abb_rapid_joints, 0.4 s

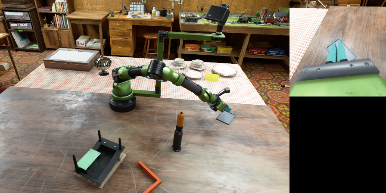R joints -43 61 50 89 10 3 112, 50 626 826, -33 75 -58, 92 40 0, 7. Camera 1036 231 1515, -83 -7 -55, -10 99 2
MoveAbsJ [-42.9,60.9,49.8,89.4,10.4,3.4,112.2], vmax, fine, tool0;
g_MoveTo 6.6;

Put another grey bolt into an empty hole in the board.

MoveAbsJ [-34.0,46.1,48.4,100.1,4.7,14.4,117.5], vmax, fine, tool0;
g_MoveTo 7.6;
